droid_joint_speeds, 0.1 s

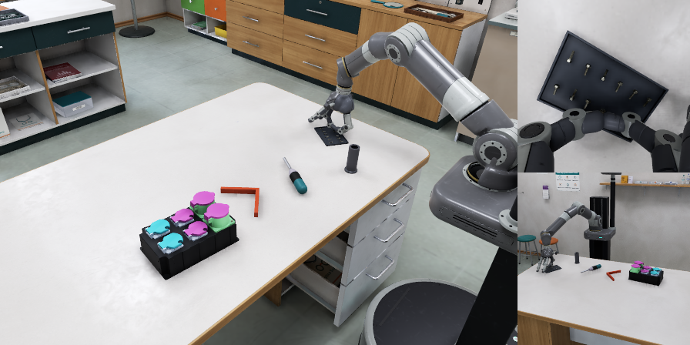R joints 4 56 -26 75 14 63 -47, 703 -211 17, 5 4 -100, 99 -14 4, 0, tips 0 -10 158, 30 117 164, 0 6 160, -30 115 165. Torso joints 681. Base. Camera -129 1197 915, 55 -61 -57, -74 -67 1

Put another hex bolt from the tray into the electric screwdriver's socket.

[-0.03, -0.02, 0.00, -0.01, -0.03, 0.03, -0.01, 1.00, 0.000, 0.000, 0.000, 0.000, 0.000, 0.000, 0.000, 0.000, 0.000, 0.000, 0.000, 0.000, 0.001, 0.000, 0.000, 0.00]
